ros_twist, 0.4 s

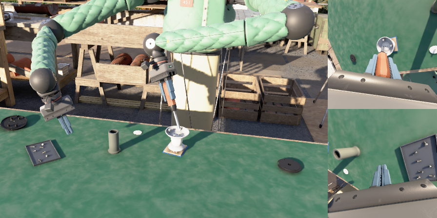R 802 -386 88, -6 33 -94, 56 -77 -31, 2. L 661 -33 203, 34 37 -87, -55 -67 -50, 29. Base. Camera 1753 144 668, -89 -16 -42, -19 98 3

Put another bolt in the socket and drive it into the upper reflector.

right_twist: {linear: {x: -0.027, y: 0.108, z: 0.040}, angular: {x: 0.13, y: 0.48, z: -0.47}}
right_gripper: {position: 0.000}
left_twist: {linear: {x: 0.005, y: -0.002, z: 0.006}, angular: {x: -0.04, y: 0.00, z: 0.08}}
left_gripper: {position: 0.000}
cmd_vel: {linear: {x: 0.000, y: 0.000}, angular: {z: 0.000}}
